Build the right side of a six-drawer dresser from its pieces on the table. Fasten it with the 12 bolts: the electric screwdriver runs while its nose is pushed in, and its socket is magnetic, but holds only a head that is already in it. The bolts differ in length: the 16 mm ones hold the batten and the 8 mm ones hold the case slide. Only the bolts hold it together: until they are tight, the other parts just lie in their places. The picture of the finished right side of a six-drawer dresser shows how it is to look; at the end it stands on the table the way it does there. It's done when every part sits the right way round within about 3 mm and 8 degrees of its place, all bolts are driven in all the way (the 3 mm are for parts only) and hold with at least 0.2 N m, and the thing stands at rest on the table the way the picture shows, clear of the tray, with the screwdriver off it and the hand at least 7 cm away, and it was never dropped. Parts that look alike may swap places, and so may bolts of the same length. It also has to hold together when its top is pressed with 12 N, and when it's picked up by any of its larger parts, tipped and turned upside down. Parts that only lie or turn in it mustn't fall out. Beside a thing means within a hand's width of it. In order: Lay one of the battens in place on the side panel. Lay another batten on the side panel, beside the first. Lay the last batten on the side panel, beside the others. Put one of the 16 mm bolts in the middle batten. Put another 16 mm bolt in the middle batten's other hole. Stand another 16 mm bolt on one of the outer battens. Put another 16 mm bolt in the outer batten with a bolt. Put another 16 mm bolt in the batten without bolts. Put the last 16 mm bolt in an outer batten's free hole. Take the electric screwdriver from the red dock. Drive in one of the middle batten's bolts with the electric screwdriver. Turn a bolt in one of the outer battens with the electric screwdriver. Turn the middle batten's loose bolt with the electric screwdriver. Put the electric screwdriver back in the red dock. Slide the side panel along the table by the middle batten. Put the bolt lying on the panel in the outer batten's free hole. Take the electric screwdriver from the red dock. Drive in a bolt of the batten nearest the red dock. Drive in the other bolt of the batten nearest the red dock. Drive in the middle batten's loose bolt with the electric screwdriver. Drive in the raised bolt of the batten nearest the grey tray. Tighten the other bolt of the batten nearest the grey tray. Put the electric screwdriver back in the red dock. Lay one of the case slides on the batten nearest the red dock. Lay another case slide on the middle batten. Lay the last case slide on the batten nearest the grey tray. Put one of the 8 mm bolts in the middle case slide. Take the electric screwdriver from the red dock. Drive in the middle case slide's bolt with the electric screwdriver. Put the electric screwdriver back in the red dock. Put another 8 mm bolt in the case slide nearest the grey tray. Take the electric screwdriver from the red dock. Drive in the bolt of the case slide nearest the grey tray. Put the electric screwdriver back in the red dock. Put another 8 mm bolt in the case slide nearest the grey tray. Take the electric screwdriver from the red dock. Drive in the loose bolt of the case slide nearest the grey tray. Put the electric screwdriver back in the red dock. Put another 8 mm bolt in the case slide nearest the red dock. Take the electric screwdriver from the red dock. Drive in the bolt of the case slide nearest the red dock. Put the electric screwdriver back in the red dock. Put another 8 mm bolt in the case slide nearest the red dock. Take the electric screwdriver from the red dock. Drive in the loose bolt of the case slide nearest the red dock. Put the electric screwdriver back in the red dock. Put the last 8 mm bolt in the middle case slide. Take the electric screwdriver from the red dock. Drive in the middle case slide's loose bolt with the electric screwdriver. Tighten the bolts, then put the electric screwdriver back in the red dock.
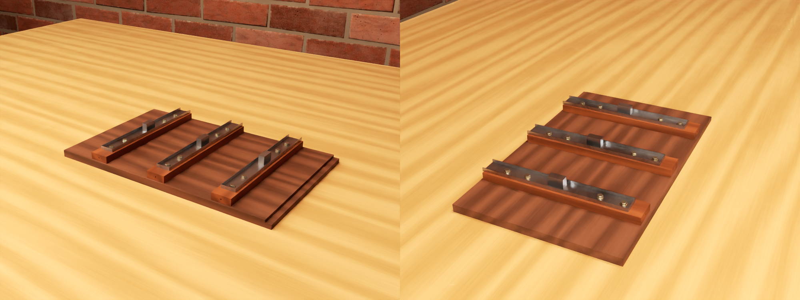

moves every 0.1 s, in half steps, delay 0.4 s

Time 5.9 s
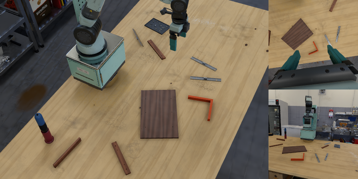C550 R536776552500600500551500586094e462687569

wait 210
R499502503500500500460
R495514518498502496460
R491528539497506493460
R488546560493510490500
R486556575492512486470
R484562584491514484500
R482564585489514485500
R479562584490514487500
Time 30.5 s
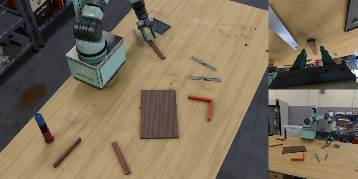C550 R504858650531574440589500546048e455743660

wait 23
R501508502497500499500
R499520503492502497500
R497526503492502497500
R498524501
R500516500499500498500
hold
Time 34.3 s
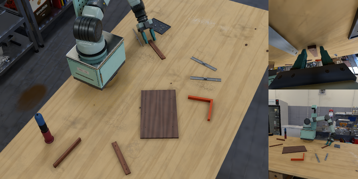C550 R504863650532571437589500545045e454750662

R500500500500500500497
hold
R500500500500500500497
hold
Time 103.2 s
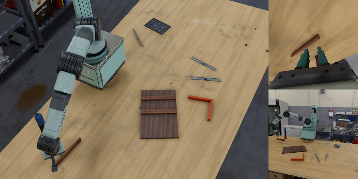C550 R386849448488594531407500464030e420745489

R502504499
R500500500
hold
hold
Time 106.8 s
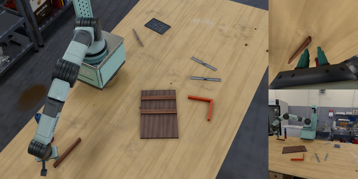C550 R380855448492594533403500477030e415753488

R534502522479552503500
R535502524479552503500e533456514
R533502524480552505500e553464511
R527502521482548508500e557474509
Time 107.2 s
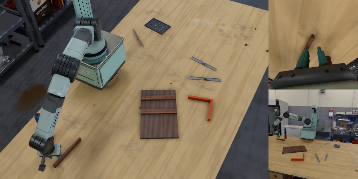C550 R386856451500597524400500502030e417745490

R523502516486542508500e550482508
R519508513490530507500e539494504
R510518508493518503500e525508497
R504524505496508502500
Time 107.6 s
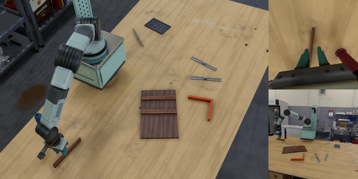C550 R393856456504600509408500539030e423736492

R501526502500502500497
R500518500500500500500e506518493
R500510500
R502502499500500500497
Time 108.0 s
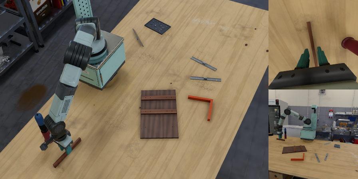C550 R397858459500600500419500559030e431734493

R500500500
R500500500500500500497
hold
R500500500500500500497
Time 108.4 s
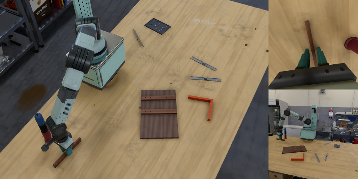C550 R397862459500600500420500560027e432738492

hold
R500500500500500500497
hold
R500500500500500500497
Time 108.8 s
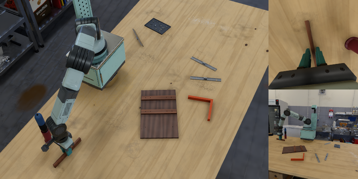C550 R397862459500600500420500560021e432738492

hold
R500500500500500500497
hold
R500500500500500500497
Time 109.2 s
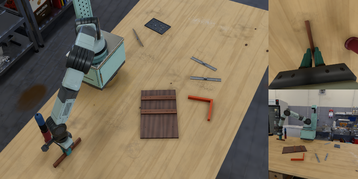C550 R397862459500600500420500560015e432738492

hold
hold
hold
hold
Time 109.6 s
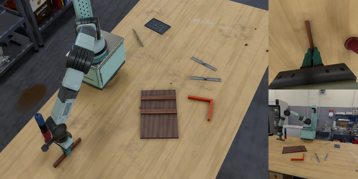C550 R397862459500600500420500560009e432738492

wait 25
R500486500
R503466501
R518454511500506500500
R541458527500516500500e550462523
R564468543500526500500e574466528
R581480557500532500500e590474534
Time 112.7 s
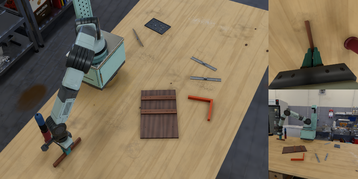C550 R397860459500600500420500560008e432737492

R584496563502534499500
R581508562502534499500
R569518554502530499500e549496521
R556526545500524500500e548508513
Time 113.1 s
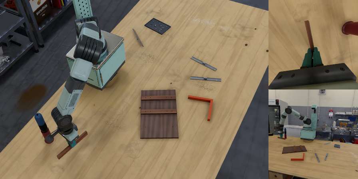C550 R407852465500600499429501570008e441729497

R537532529500516500500
R517532514
R504528505
R501522502
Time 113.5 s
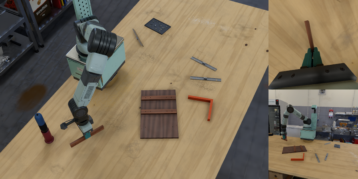C550 R422855477500600500446500584008e455726502

R502514499
hold
hold
R500500500
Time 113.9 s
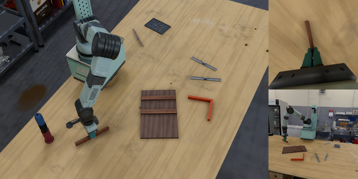C550 R426861480500600500450500587008e458730501

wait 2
R500500500491500495500
R500500504481500487500e453480493
R499500507472502482500
R497500508466500478500
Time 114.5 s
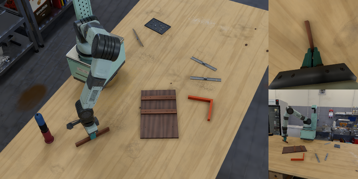C550 R426862480500600500450500587008e458731501

R495500504461500476500
R494500505459500477500
R495500504461500478500e486558469
R495500504464500479500
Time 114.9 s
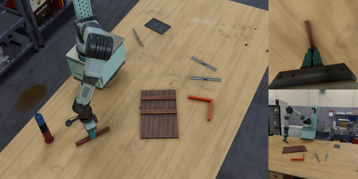C550 R426862480509598485452517586008e452729499

R495500502468500482500
R497500503474500486500
R499500503484500490506
hold
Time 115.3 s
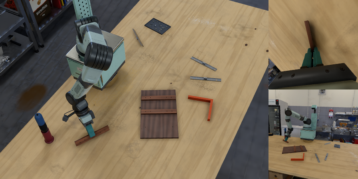C550 R426862482524588459456548576008e450738495

R500500500
hold
R499500503
R493500510
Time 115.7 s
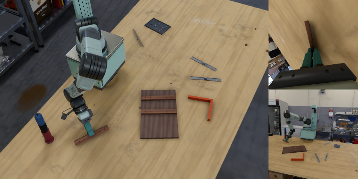C550 R425862482531578446461563568010e444747490

R490496516500500500529
R489490518503500501500
R494488511512500508500
R500494504530500517500
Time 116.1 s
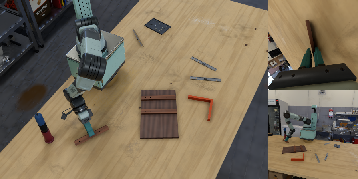C550 R425862483532578446461563568014e443747490

R505498496542500525500e563426542
R506500495551500530500
R504498494551500530500
R502496495545500526500
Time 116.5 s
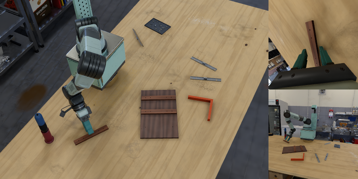C550 R423860486529582450460557571043e443745491

R499496494537500523500e488462517
R499496494526500519500
R499496494520500515500
hold
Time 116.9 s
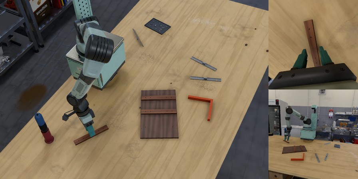C550 R424860485512597481452522585043e452731499

hold
hold
hold
hold
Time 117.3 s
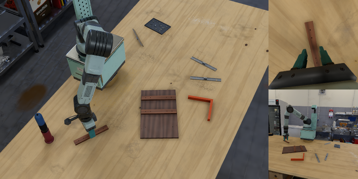C550 R424859483500600499451501587043e452726501

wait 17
R500504500
R499516503
R499526503501500502500
R499528503
R501522502e488516488
